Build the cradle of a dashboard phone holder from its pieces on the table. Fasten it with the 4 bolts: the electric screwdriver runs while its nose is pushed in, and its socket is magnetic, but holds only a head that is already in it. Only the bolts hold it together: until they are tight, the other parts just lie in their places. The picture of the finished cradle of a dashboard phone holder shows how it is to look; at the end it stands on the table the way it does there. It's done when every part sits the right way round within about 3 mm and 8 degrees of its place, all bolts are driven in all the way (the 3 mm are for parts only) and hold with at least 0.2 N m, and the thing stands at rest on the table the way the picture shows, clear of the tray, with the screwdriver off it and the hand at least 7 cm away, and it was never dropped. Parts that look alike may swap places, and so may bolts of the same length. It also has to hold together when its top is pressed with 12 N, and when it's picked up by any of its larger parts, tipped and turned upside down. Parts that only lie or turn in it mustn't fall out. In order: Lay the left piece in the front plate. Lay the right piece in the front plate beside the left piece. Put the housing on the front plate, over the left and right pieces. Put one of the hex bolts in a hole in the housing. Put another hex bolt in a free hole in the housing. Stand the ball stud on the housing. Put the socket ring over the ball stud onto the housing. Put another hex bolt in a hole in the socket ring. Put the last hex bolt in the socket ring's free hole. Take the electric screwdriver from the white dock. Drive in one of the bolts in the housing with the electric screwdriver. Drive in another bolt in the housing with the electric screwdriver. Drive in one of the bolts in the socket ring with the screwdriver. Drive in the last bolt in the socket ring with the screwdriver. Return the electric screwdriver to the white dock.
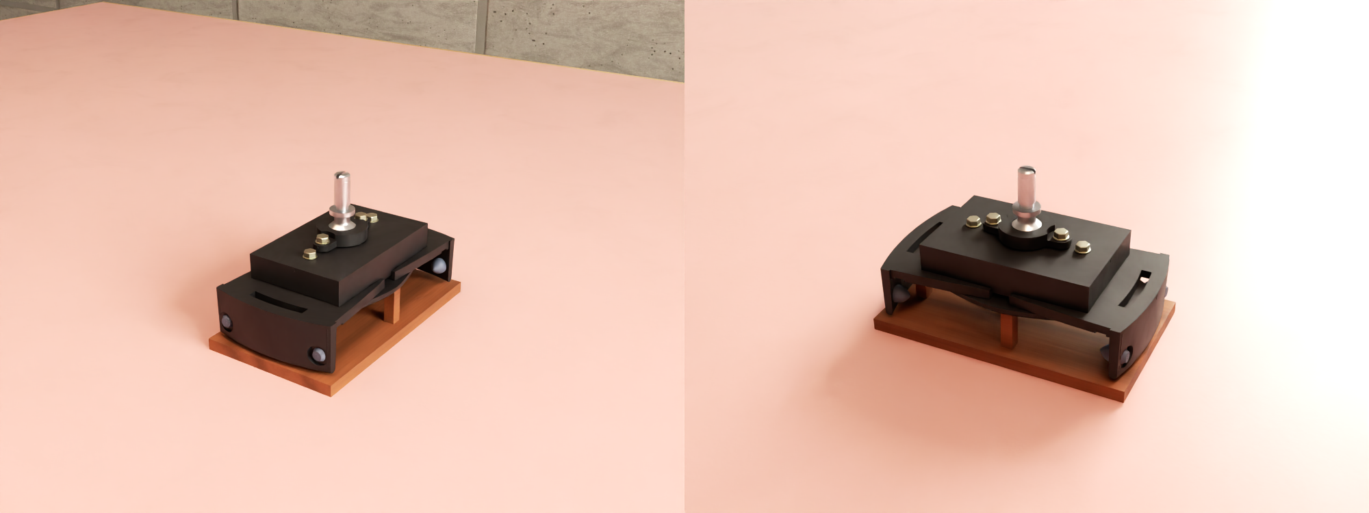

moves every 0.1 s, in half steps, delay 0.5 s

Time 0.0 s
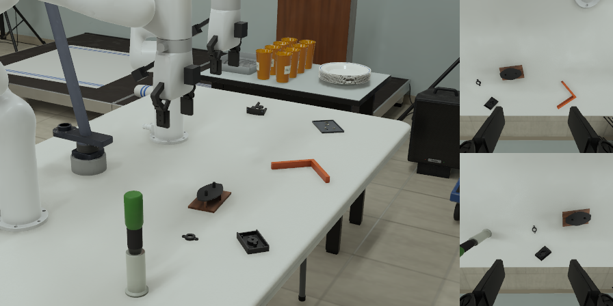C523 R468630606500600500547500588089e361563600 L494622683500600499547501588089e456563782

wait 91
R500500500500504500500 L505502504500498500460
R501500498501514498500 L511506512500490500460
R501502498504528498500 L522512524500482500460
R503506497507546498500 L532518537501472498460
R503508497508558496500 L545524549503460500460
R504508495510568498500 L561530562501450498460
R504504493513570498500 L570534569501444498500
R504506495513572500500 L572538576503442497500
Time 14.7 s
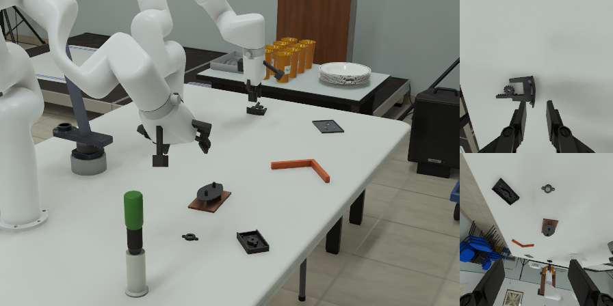C523 R475643597532579552407516533089e366560613 L519683823505599516462516409030e439562780

L504542514
L501534511
L502526507
L499520504
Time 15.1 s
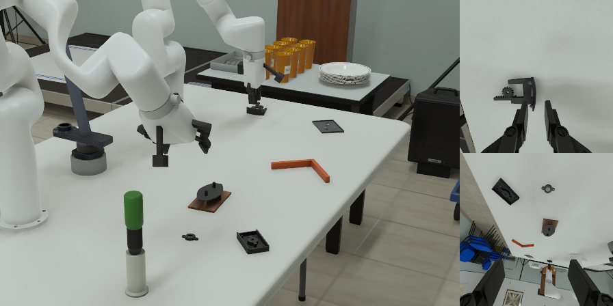C523 R475643597532579552407516533089e366560613 L519688825504599515463515408022e448561778

hold
hold
hold
hold
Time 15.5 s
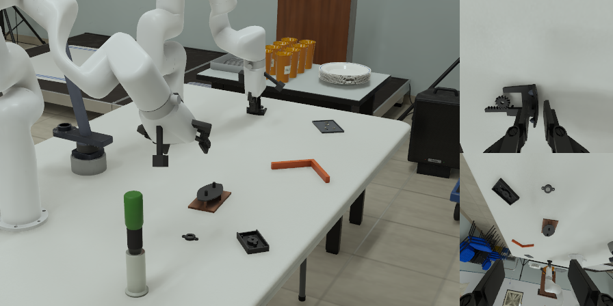C523 R475643597532579552407516533089e366560613 L519694827504599515465516408021e463562770

hold
L500500500500500500478
hold
hold
hold
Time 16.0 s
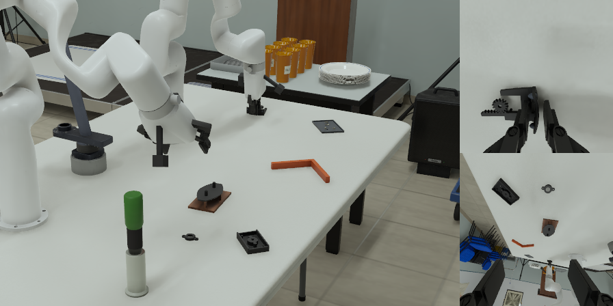C523 R475643597532579552407516533089e366560613 L519696827505599515465516408021e469563768

hold
hold
hold
hold
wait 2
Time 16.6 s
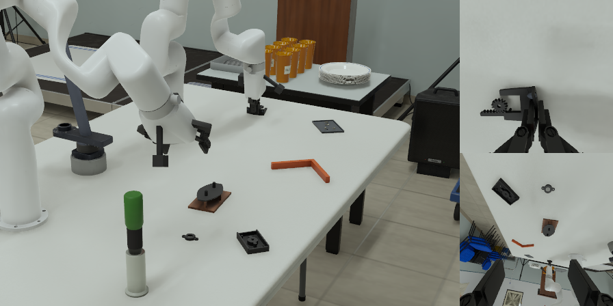C523 R475643597532579552407516533089e366560613 L519696827505599516465516408005e469563768

hold
hold
hold
hold
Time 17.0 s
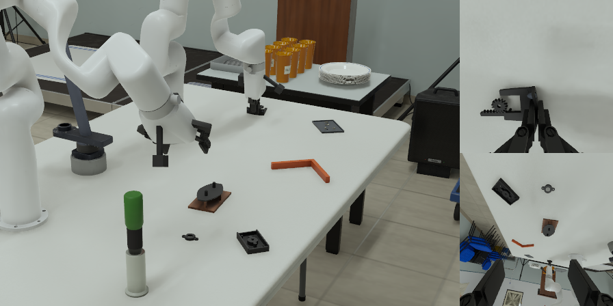C523 R475643597532579552407516533089e366560613 L519696827505599515465516408004e469563768

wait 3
R503498505503500497500 L500490500
R507498514507500495500 L501474498
R510498522512500492500 L504462495
R514498527516500490500 L500460494499500502500
R514498527519500490500 L497460497
R515496531519500490500 L506456492496500502500
R519496540523500485500 L525460464489502507500
R524494549528500482500 L541468435481504510500
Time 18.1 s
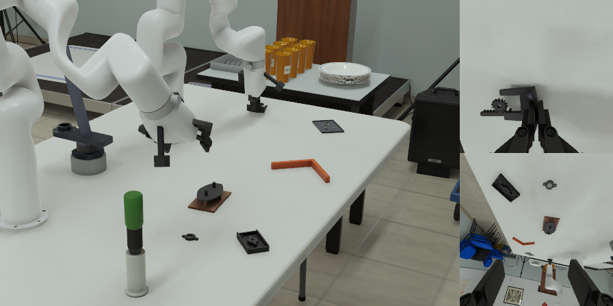C523 R476643599534576555407518533089e366560613 L520693827505599516465517408004e464562770

R526496550532500480500 L556472411476506513500
R527492552534500479500 L561474405473506514500e548498496
R526496553532502480500 L564476399471508515500e564496483
R527494554530502480500 L560480404473506514500e569498474
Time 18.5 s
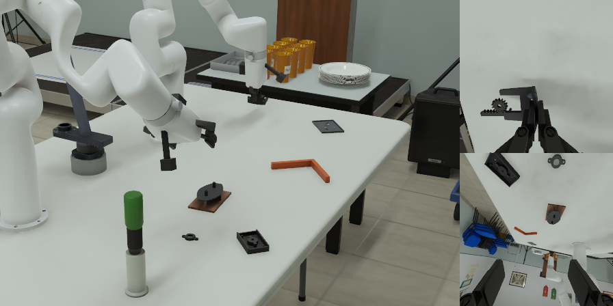C523 R479642606540564566409521536089e369560613 L521684824503599513465513407004e443562782

R529496553527502483500 L561476402473506511500e557504501
R528500550522500487500 L555476410474506509500
R524506543513500490500 L553478406473506511500
R520508530507500495500 L549478398473508514500
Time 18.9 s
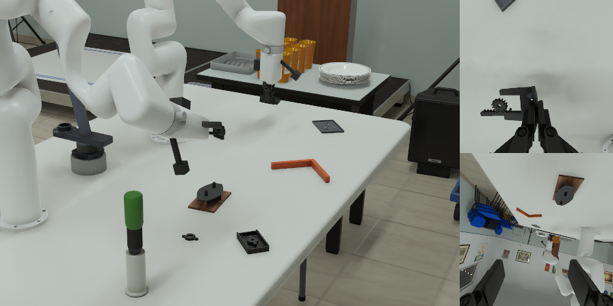C523 R484641616547542577412524541089e375560612 L533679806494600495461493408004e451562781

R511504515 L541476396473506514500
L532474394473506511500
L518474392473506511500e535524527
L507474389471506510500
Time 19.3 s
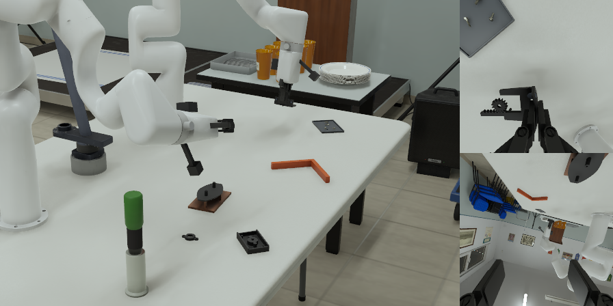C523 R490641626551526582414526545089e382561613 L545674786486596477458473414004e460565788

L500476388474504509500
L497476388474504509500
L494474386474504509500
L490480387472504508500
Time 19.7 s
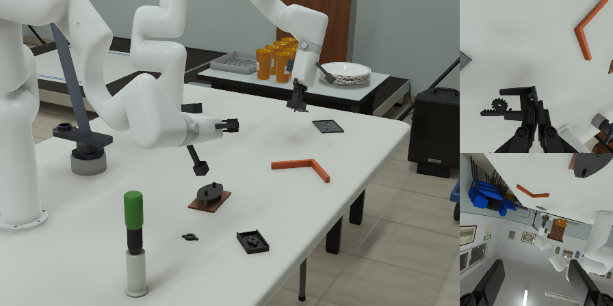C523 R491642628551525583414526545089e384561613 L551669765476589460457454422004e469571798

L491480383472504508500e536524510
L492478386474504509500
L490478387474502509500
L485480393472502508500
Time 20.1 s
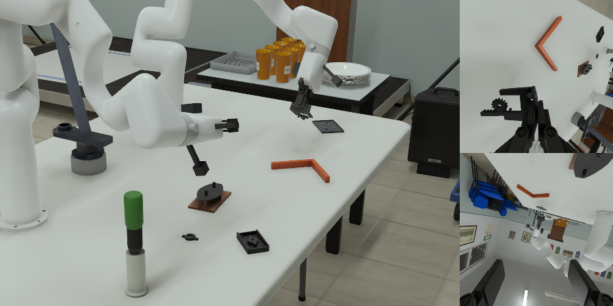C523 R491642628551525583415526545089e384561613 L551664742469578446459438434004e475576802

L474478392474502507500
L464480397474502507500
L450482398474502507500
L441484406474502507500e522526508
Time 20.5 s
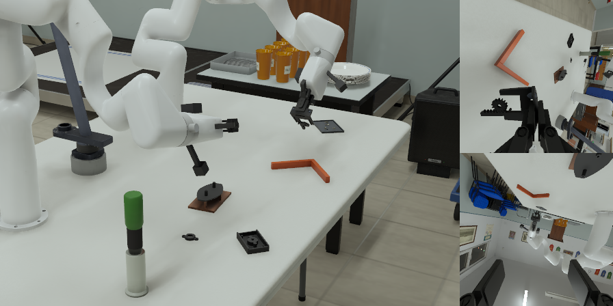C523 R491642628551525583414526545089e384561613 L550660721463566435461425446004e481580803

L431482411474500507500
L423482412475500508500
L422482413475500508500
L426478414475500505500
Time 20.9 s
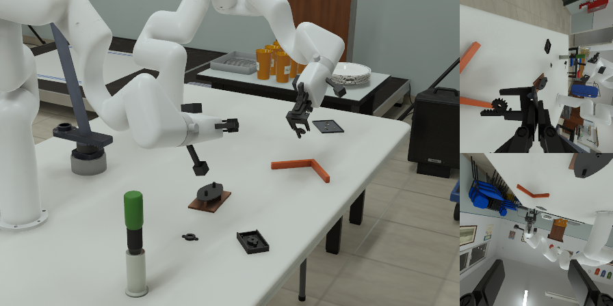C523 R491642628551525583415526545089e384561613 L544656699458551425464415462004e488586805

L427478415475500505500
L427474415476500506500
L424476413476500506500
L426478417476498506500
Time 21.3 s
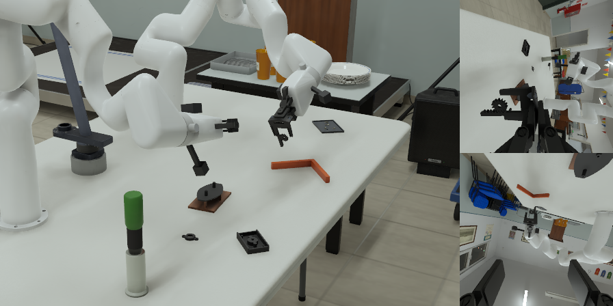C523 R491642628551524583415526545089e384561613 L530653681455535418469408478004e493592806

L433482425478498505500
L442486435481498505500
L460488451486498504500
L473492467490500502500
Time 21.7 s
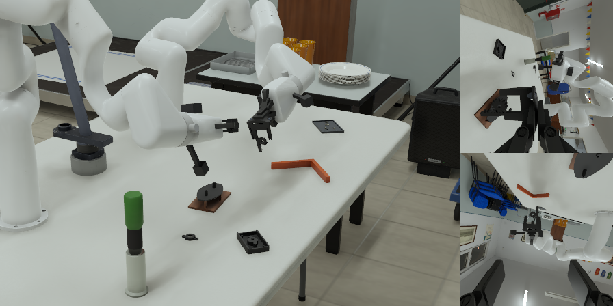C523 R491642628551525583414526545089e384561613 L513647661453516413473404496004e504605805

L489494483
hold
L500500500500498500500
hold
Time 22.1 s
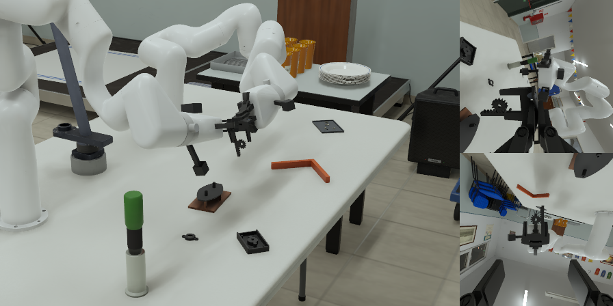C523 R491642628551525583414526545089e384561613 L502644647453503412477403509004e513619798

hold
hold
hold
hold
